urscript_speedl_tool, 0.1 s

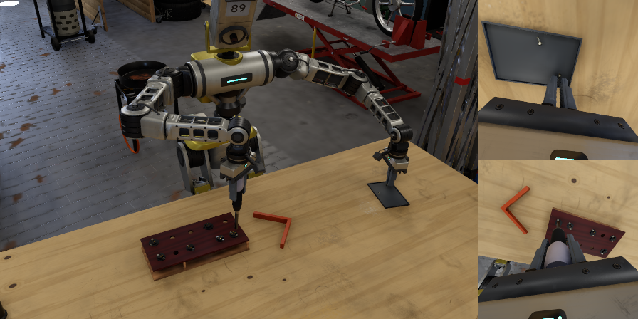R -2 814 1064, -2 100 1, -58 0 -82, 34. L 576 1010 1392, 0 100 0, -13 0 99, 8. Base. Camera 1794, 0 55 84, 100 0 0

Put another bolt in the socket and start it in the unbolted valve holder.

speedl(in_tool([0.000, 0.000, 0.000, 0.00, 0.00, 0.00]), a=5) # right
rq_move(198) # right
speedl(in_tool([0.001, -0.003, 0.015, 0.00, 0.00, 0.00]), a=5) # left
rq_move(234) # left
set_base([0.000, 0.000, 0.00])
